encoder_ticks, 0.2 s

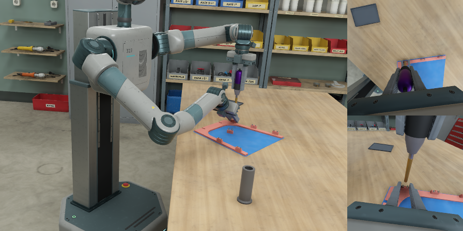R joints 57 2 -76 97 -123 52 1, 494 313 28, 5 79 -61, 100 -6 0, 28. L joints 103 61 -90 122 -79 97 -31, 493 322 186, 0 1 -100, 100 -6 0, 34. Torso joints 591. Base. Camera 1167 -1331 632, -50 80 -33, 84 54 6
2698,2066,1183,3153,651,2645,2059,28,3225,2737,1028,3434,1154,3155,1696,34,591,0,0,2048

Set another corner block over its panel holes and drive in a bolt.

2698,2065,1181,3151,649,2646,2059,0,3220,2736,1026,3447,1150,3149,1708,0,591,0,0,2048
